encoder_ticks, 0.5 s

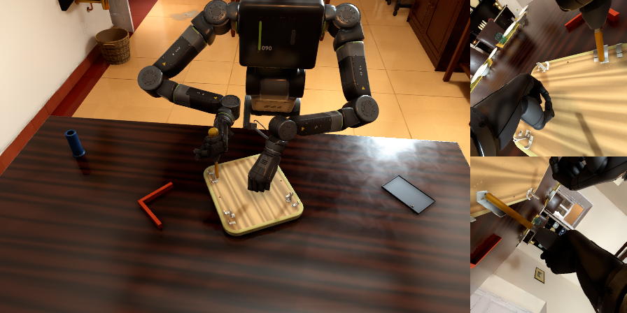R joints 47 45 -82 122 -33 -89 5, 486 -234 177, 64 -76 -9, 76 64 -6, 0, tips 16 52 119, 25 50 126, 5 39 119, -10 38 73, -22 37 70. L joints 50 15 -66 89 29 -67 36, 496 -42 49, 0 0 -100, -86 51 0, 0, tips 17 -40 106, 19 -51 107, 6 -44 67, -10 -42 61, -21 -41 55. Torso joints 304. Base. Camera 1299 -29 943, -73 -8 -68, -10 99 -1
2584,2561,1116,3432,1678,1040,2100,0,16,52,119,25,50,126,5,39,119,-10,38,73,-22,37,70,2619,2213,1292,3065,2378,1285,2452,0,17,-40,106,19,-51,107,6,-44,67,-10,-42,61,-21,-41,55,304,0,0,2048

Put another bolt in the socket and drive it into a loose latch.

2580,2558,1109,3420,1665,1043,2104,0,27,69,109,18,30,116,5,38,118,-10,40,66,-21,39,60,2619,2213,1292,3065,2378,1285,2452,0,18,-42,104,19,-49,107,6,-44,68,-10,-42,60,-21,-41,55,304,0,0,2048
